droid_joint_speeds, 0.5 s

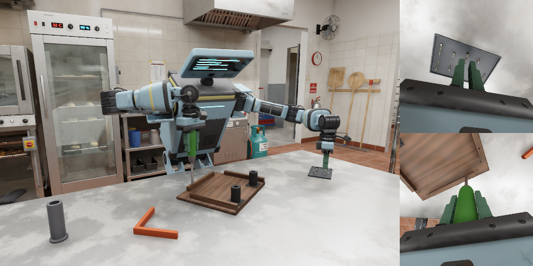R joints 130 55 -89 113 98 -95 41, 471 -259 184, 1 0 -100, 31 -95 0, 34. L joints 100 49 -69 77 76 -92 -116, 591 381 41, 0 0 -100, 62 -78 0, 10. Torso joints 351. Base. Camera 1323 -665 421, -87 45 -19, 46 89 -1

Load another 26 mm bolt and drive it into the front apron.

[0.00, 0.00, 0.00, 0.00, 0.00, 0.00, 0.00, 0.79, -0.06, -0.01, -0.01, -0.02, -0.02, 0.06, 0.00, 0.91, 0.000, 0.000, 0.000, 0.000]
